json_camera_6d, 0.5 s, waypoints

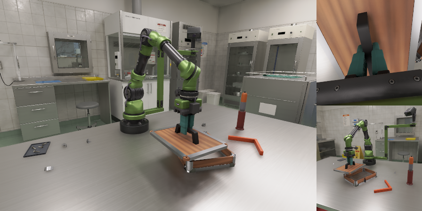R 109 94 654, -2 97 24, 86 -10 49, 15. Camera 386, 1 -97 -25
{"arm": {"position": [0.109, 0.094, 0.654], "rotation": [-0.504, -0.220, 0.835, 0.864, -0.104, 0.493], "gripper": 0.015}}

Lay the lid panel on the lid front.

{"arm": {"position": [0.173, 0.106, 0.720], "rotation": [-0.235, -0.243, 0.941, 0.972, -0.042, 0.231], "gripper": 0.000}}
